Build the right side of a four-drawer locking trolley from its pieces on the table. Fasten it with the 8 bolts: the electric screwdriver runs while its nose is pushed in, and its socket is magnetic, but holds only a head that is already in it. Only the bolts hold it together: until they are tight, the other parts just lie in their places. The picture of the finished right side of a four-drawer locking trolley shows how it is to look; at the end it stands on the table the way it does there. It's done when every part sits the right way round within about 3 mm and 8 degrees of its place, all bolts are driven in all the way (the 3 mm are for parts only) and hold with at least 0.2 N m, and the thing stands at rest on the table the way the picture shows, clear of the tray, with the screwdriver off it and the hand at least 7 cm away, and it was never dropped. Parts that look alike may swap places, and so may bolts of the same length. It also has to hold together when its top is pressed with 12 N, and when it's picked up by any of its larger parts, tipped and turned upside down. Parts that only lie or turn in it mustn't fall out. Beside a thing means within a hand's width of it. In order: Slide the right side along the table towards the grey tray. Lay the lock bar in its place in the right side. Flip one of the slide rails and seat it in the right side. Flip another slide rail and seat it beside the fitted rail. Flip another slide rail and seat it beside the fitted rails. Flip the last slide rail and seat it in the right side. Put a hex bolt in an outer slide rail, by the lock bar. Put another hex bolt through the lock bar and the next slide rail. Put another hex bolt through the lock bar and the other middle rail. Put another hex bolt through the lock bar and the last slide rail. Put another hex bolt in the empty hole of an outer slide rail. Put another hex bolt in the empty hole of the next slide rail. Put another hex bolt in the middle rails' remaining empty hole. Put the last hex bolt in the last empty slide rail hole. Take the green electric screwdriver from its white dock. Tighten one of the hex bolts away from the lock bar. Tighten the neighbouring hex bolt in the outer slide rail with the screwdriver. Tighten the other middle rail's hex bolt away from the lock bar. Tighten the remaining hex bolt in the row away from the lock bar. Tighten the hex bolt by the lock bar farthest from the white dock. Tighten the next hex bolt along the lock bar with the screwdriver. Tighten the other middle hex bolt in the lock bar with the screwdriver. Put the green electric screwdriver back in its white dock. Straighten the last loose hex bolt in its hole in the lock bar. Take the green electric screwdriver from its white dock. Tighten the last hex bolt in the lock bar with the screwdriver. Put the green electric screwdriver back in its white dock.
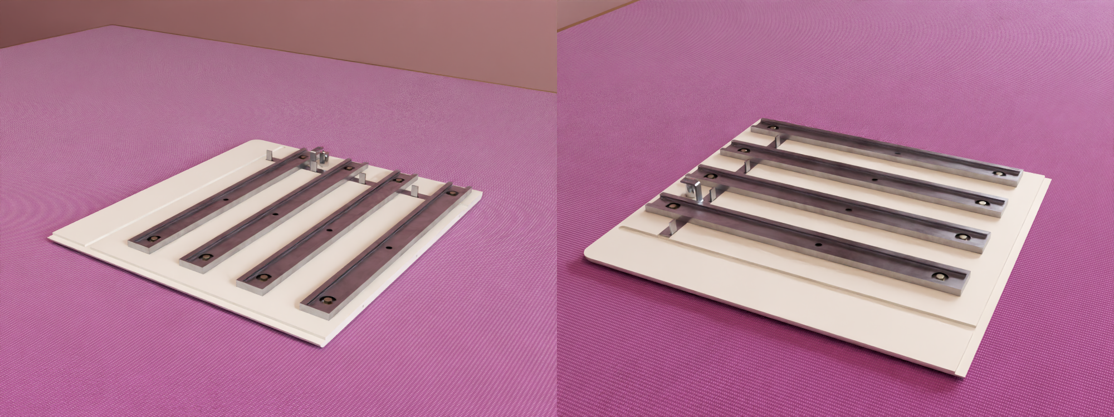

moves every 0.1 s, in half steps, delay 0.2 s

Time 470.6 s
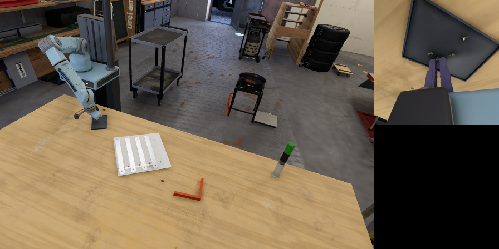C536 R374734559512598515580500440006e320625580

R498454477478514519500
R497476460465522530500
R499492452460526539500
R496494449459528543500e627488537
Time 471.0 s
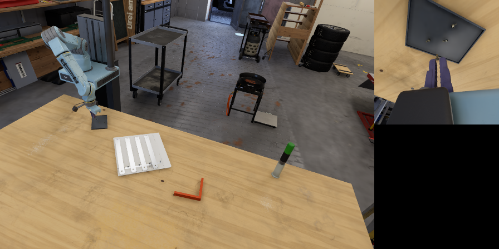C536 R374725554499600499573500432006e330613586

R496492449460528547500
R496490449461528549500
R497490449465528551500
R497490451467528551500
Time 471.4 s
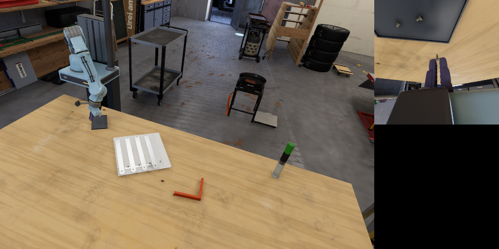C536 R373724544468592478559501419006e350612591

R494492455471526552500
R495492457475524553500
R496494468481520545500
R500496479487516532500
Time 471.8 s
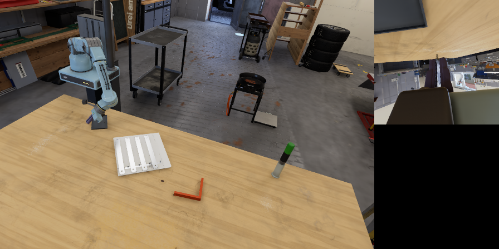C536 R371721532429563470539500408006e376632597

R499498487493508519500
hold
hold
R500500500
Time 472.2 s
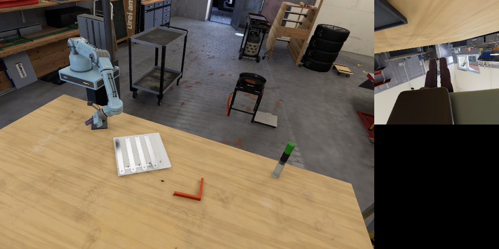C536 R371721529418549472532500405006e381644599

hold
B500503500
B500512500
B500525500
B500538500
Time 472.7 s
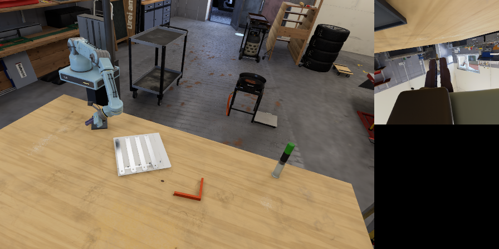C536 R373720529418550472533500405006e383644598

B500549500
B500555500
B501558500
B501557500
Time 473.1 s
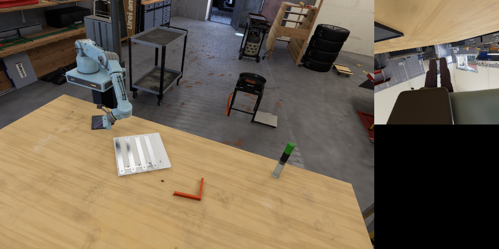C536 R389721523418549472533500405006e396644593

B500553499
B500545499
B500533500
B500521500
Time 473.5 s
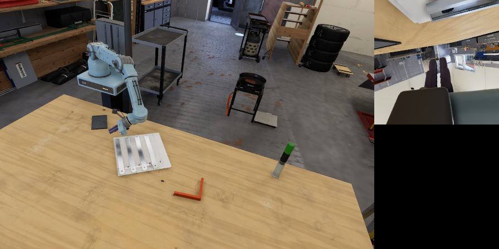C536 R414721514418549472532500405006e423644583

hold
hold
hold
hold
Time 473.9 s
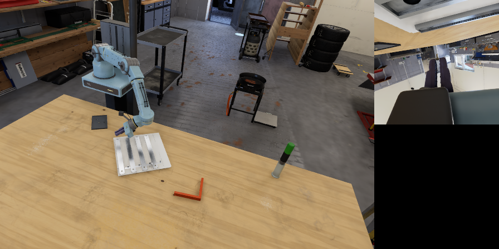C536 R418721512418549472532500405006e428644581

hold
hold
hold
hold
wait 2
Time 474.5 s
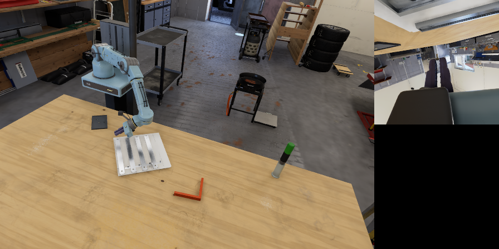C536 R418721512418549472532500405006e428644581

hold
R502510501
R504520499
R504528499
R504530501
R504528501
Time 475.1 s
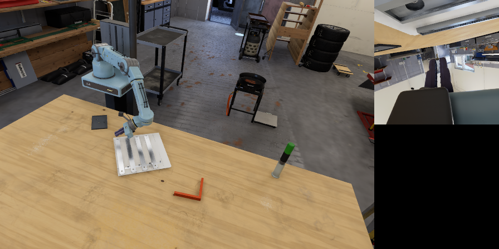C536 R419724512418549472532500405006e428648581

R504526501
R502516501
hold
hold
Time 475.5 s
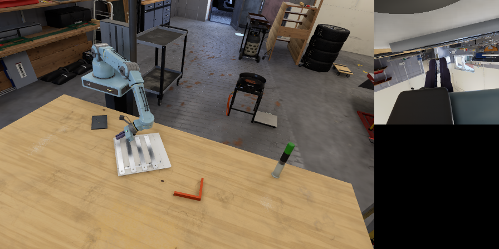C536 R420729512418549472532500405006e429652581

hold
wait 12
R500502500
R500508500
R500516500
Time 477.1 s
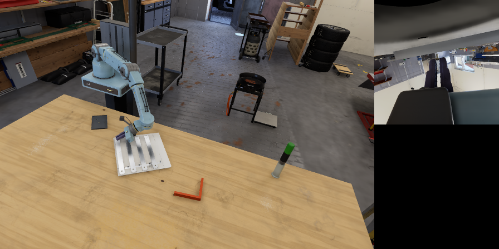C536 R420730512418549472532500405006e429653581

R500514500
R499510502
R499506502
R502506501
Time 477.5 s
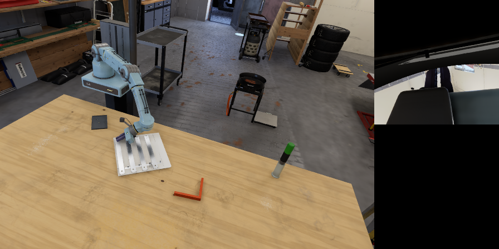C536 R420732513418549472532500405006e429655581

hold
hold
hold
hold
